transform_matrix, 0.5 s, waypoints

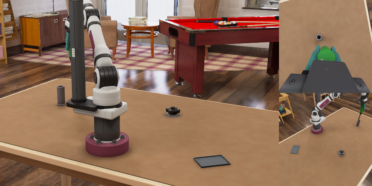R 377 438 301, 12 28 -95, 93 -36 1, 32. Camera -1351 -843 701, 85 44 -28, 46 -89 1
matrix: 0.341 0.932 0.122 0.377 0.888 -0.362 0.282 0.438 0.308 0.012 -0.951 0.301; gripper: 0.032

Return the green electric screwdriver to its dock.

matrix: 0.320 0.939 0.124 0.358 0.873 -0.343 0.347 0.502 0.369 -0.003 -0.930 0.273; gripper: 0.000
